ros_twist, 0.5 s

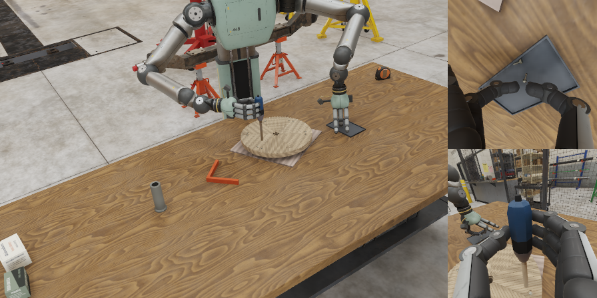R 621 -131 993, 52 85 -1, 85 -52 -2, 25, tips 0 -23 145, 23 19 146, 0 19 146, -23 19 146. L 560 270 783, 13 1 -99, -89 44 -11, 8, tips 0 14 129, 23 -100 131, 0 -12 130, -23 -103 129. Base. Camera 2112 -591 1801, -83 17 -53, 26 96 -11

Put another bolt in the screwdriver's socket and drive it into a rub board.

right_twist: {linear: {x: -0.082, y: 0.159, z: 0.061}, angular: {x: 0.64, y: 0.35, z: -0.64}}
right_gripper: {position: 0.010}
right_thumb: {thumb_x: 0.000, thumb_y: 0.000, thumb_z: 0.000}
right_index: {index_x: 0.000, index_y: 0.000, index_z: 0.000}
right_middle: {middle_x: 0.000, middle_y: 0.000, middle_z: 0.000}
right_ring: {ring_x: 0.000, ring_y: 0.000, ring_z: 0.000}
left_twist: {linear: {x: 0.000, y: 0.001, z: 0.000}, angular: {x: 0.00, y: 0.00, z: 0.00}}
left_gripper: {position: 0.008}
left_thumb: {thumb_x: 0.000, thumb_y: 0.000, thumb_z: 0.000}
left_index: {index_x: 0.000, index_y: 0.000, index_z: 0.000}
left_middle: {middle_x: 0.000, middle_y: 0.000, middle_z: 0.000}
left_ring: {ring_x: 0.000, ring_y: 0.000, ring_z: 0.000}
cmd_vel: {linear: {x: 0.000, y: 0.000}, angular: {z: 0.000}}
